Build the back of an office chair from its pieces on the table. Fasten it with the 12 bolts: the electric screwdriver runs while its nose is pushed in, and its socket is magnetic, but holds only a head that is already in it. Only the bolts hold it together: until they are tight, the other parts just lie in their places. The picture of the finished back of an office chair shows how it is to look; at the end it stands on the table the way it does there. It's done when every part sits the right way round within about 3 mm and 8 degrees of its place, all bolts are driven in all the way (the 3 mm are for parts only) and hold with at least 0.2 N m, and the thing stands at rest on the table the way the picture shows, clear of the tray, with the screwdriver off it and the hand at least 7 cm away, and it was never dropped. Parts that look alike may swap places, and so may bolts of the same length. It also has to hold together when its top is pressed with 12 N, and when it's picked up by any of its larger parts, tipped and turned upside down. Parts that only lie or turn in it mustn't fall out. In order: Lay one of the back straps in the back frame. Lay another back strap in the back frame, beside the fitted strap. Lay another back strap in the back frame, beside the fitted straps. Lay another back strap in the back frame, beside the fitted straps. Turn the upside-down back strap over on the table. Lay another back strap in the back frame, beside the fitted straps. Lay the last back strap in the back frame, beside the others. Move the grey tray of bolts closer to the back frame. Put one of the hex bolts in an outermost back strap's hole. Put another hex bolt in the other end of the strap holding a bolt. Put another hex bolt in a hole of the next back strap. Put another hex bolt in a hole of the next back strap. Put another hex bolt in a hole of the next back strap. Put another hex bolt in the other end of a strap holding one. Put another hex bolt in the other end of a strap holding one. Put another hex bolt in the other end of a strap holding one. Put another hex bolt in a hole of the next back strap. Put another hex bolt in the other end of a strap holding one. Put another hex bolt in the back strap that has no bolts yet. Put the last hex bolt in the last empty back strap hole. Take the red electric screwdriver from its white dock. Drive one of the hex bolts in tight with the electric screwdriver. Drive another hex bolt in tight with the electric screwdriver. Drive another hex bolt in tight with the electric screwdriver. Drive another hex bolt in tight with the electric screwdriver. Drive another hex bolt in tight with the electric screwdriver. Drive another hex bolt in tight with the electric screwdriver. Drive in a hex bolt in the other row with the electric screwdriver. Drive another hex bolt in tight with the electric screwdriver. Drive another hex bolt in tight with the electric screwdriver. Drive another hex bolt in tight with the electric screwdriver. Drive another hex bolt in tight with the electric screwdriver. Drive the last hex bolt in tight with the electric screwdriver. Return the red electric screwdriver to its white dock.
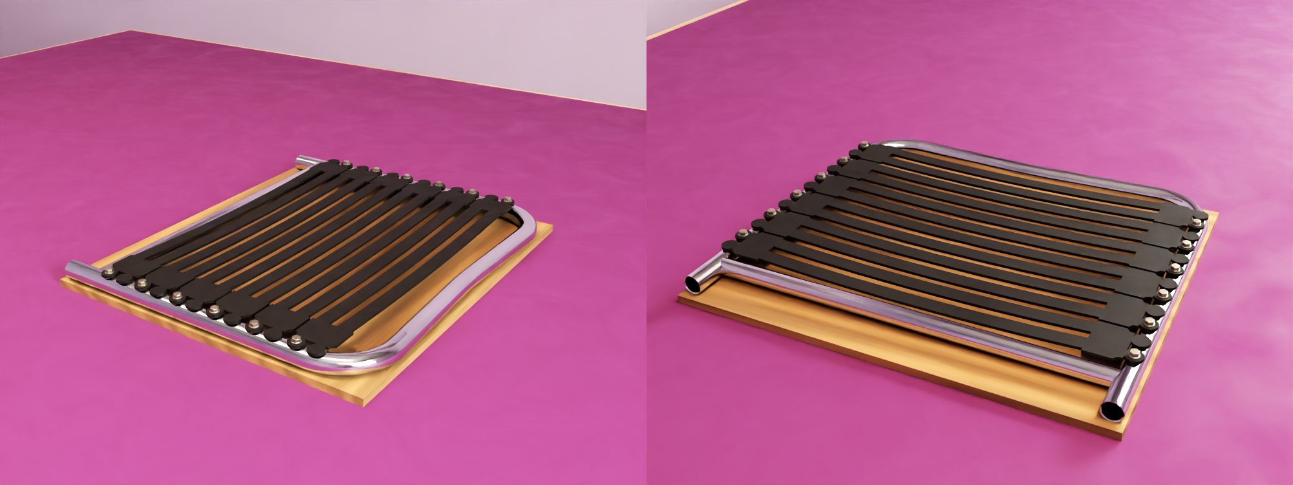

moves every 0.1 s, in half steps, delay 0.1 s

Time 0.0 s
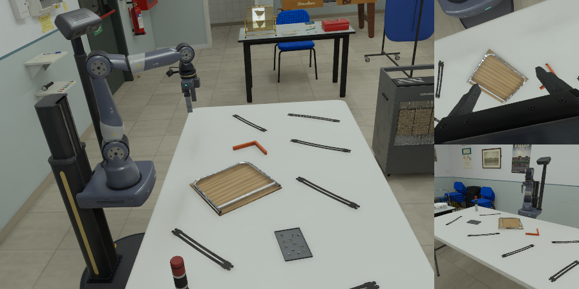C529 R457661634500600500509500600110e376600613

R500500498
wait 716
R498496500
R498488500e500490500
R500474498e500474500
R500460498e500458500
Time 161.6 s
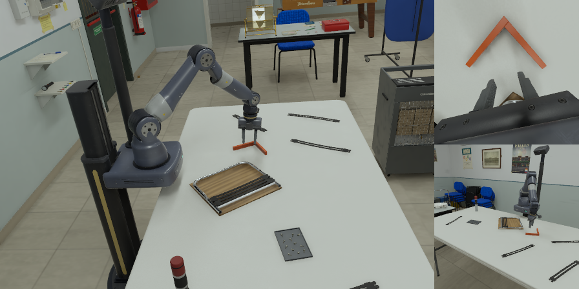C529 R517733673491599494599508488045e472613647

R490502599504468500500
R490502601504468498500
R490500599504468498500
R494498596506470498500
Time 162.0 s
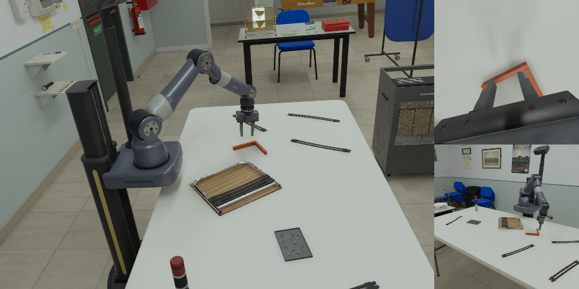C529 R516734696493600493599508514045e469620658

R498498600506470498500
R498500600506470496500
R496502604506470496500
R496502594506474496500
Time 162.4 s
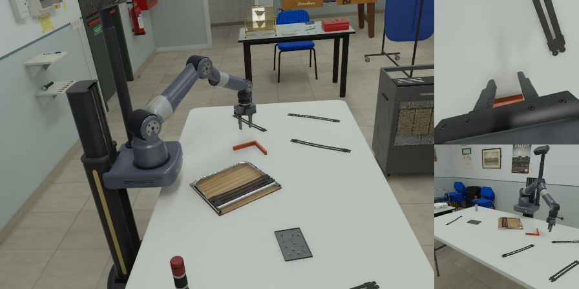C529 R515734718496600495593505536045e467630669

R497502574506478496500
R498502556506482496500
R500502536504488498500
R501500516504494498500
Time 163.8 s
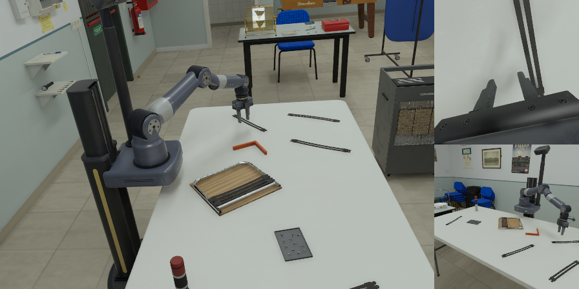C529 R514735742500600500584500555045e464644680

B488550499
B488553499
B488553499
B489546500
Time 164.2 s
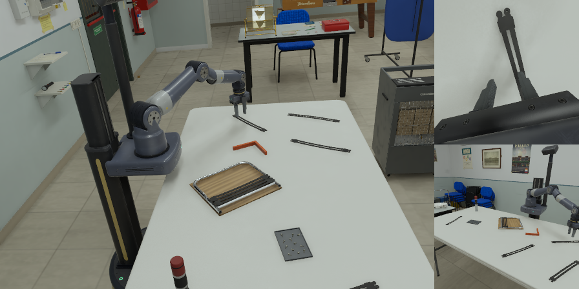C529 R511735764500600500584500555045e461644701

B491536500
B495520500
hold
hold
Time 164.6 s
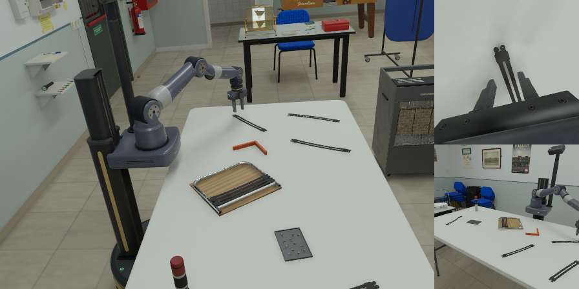C529 R509735778500600500584500554045e459643716

hold
hold
hold
hold
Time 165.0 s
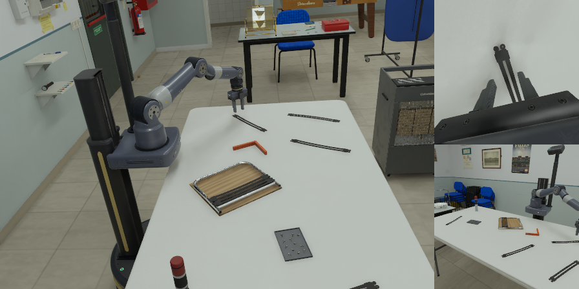C529 R509735777500600500584500554045e459643716

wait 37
R498510498
R500528496
R500536496
R500536498
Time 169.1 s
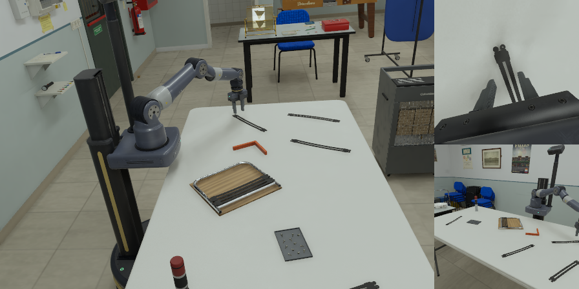C529 R509738777500600500584500554045e459646717

R498532500
R498522500
R498514498
R500510496
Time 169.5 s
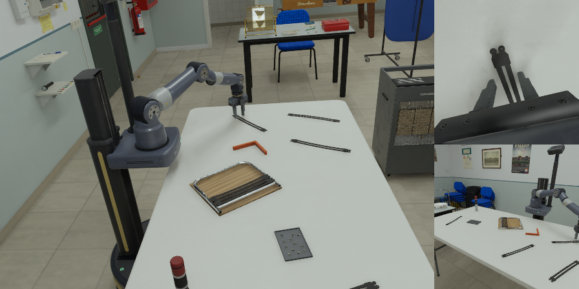C529 R509745777500600500584500554045e460650718

R500506496
R498504498
R498502498500498500494
hold
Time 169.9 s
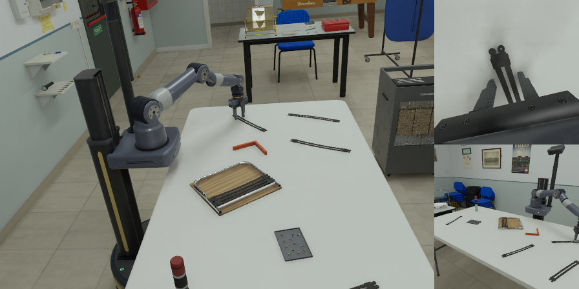C529 R509747777500600500584500554045e460652718

R498498498500500500494
hold
R498498500500500500494
hold
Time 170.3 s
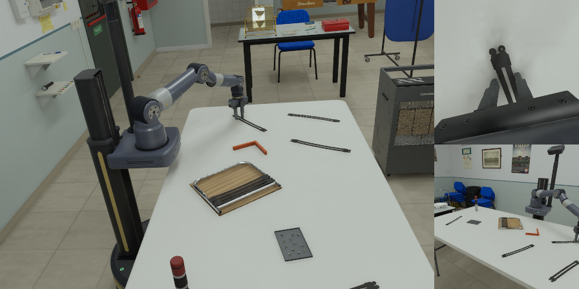C529 R509747777500600500584500555033e460652718

R500498498500500500494
hold
hold
R498496498
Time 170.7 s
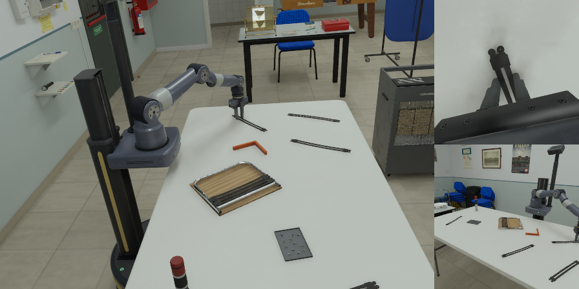C529 R509747777500600500584500555028e460652718

hold
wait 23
R500496500
R500492500
R500484490500502500500
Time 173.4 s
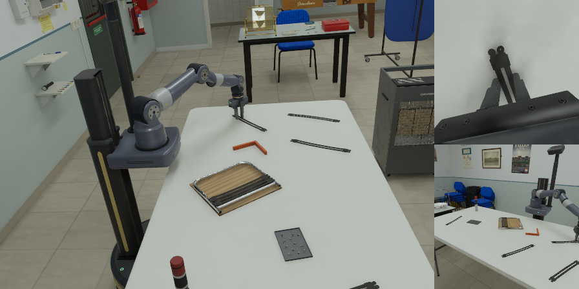C529 R509747777500600500584500555028e460652718

R501478478500504500500
R502474456500512500500
R503472432500520500500
R502472414500526500500
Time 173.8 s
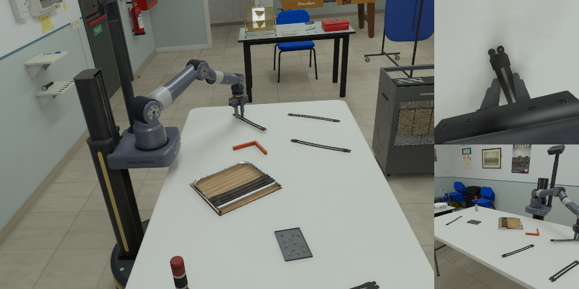C529 R510743772500600500586500551028e461645715

R502476408500530500500
R504482404500530500500
R506486400498528500500
R504488396498526500500
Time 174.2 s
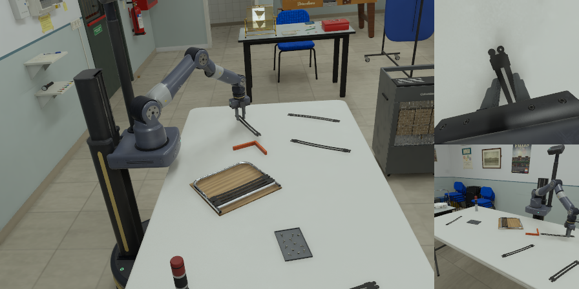C529 R511739753500600501595500532028e462628706

R504488396500526500500
R502488398500526500500
R502488396498528500500
R504490398498528500500
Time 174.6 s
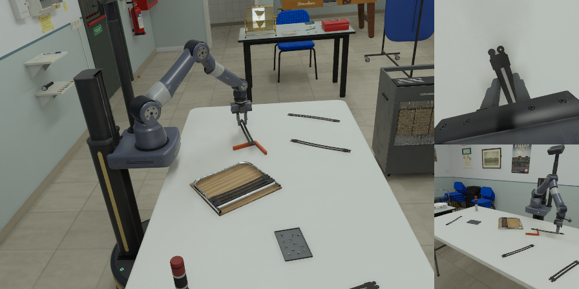C529 R512736730500600501599500512028e464617694

R508492400498526500500
R510496399500526500500
R508498400500526500500
R506498400498526500500
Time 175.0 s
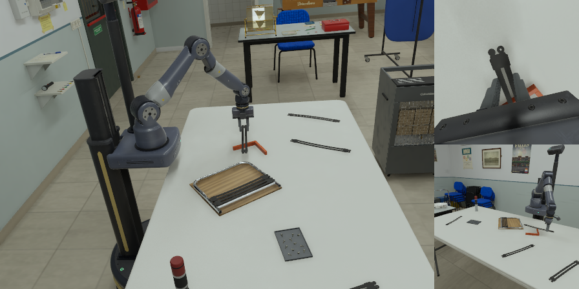C529 R514735708500600500600500491028e466611682

R502496398498526500500
R502494400500526500500
R502496402500526500500
R502496398498526500500
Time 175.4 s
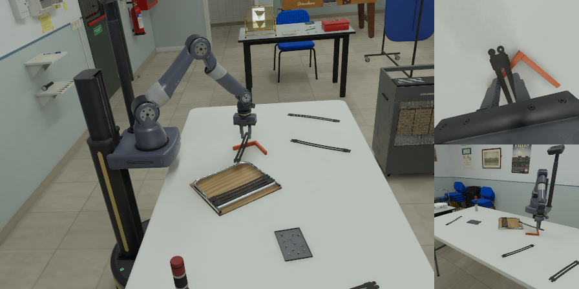C529 R515735686500600500596500472028e468607670

R504494402498526500500
R504494402500526500500
R502492402500528500500
R502492402498526498500
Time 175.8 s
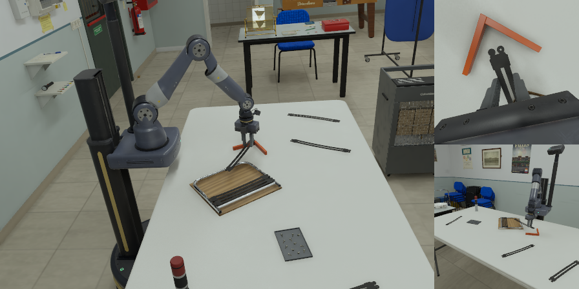C529 R516734664500600500588500453028e469605657

R506492400498526498500
R506494400500528500500
R506496404500530500500
R504498402498530500500
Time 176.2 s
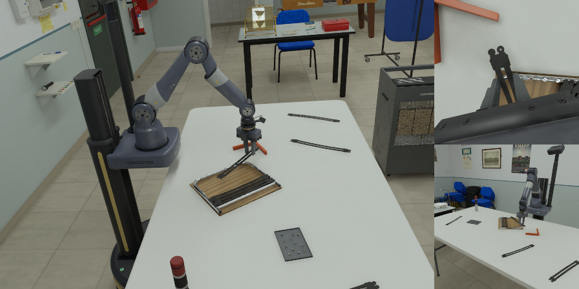C529 R517732642500600500576500435028e469604645

R504498400498530500500
R502500408498530500500
R499500424500526500500
R500502442500520500500
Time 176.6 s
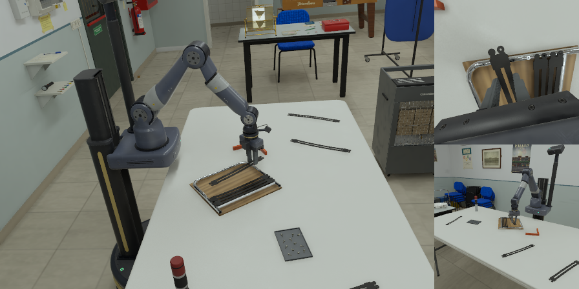C529 R518732621500600500559500420028e469606633

R500502460498514500500
R499502478498508500500
R498500492
hold
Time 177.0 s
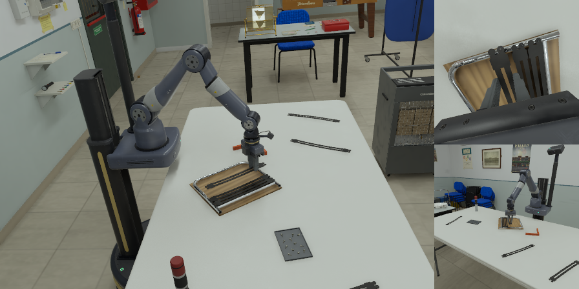C529 R518733612500600499550500413028e469607627

hold
hold
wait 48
R498504498
R494524494
